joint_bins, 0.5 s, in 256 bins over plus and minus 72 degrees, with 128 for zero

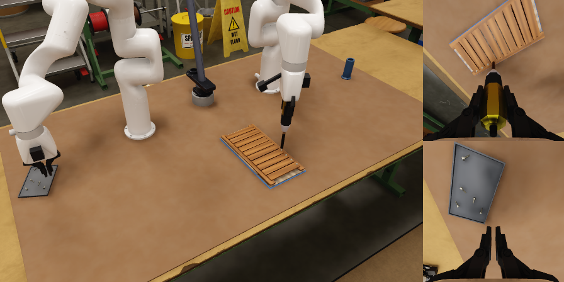R joints -26 0 -42 141 0 40 119, 212 -703 95, 0 1 -100, 11 99 1, 7. L joints 11 6 22 112 -3 63 -84, 476 62 220, 0 1 -100, -87 49 0, 33. Camera 1213 -668 900, -67 39 -64, 51 86 -1

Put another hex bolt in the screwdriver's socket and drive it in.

122 155 127 118 161 120 132 24 128 128 128 128 128 128 128 0
